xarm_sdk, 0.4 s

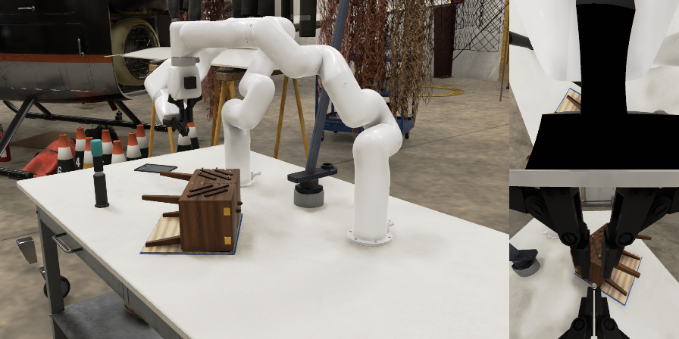R 311 -271 252, 8 88 -47, 100 -9 0, 2. L 316 -237 310, 0 0 -100, -100 9 0, 12. Camera 1191 1366 635, -56 -78 -27, -81 58 -2
right.set_servo_cartesian([310.6, -271.2, 252.0, 179.6, -62.0, 85.4])
right.set_gripper_position(18)
left.set_servo_cartesian([315.5, -236.8, 310.5, -179.9, 0.0, -95.2])
left.set_gripper_position(116)

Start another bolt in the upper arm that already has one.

right.set_gripper_position(0)
left.set_servo_cartesian([313.4, -249.3, 307.4, -180.0, -0.3, -94.9])
left.set_gripper_position(121)
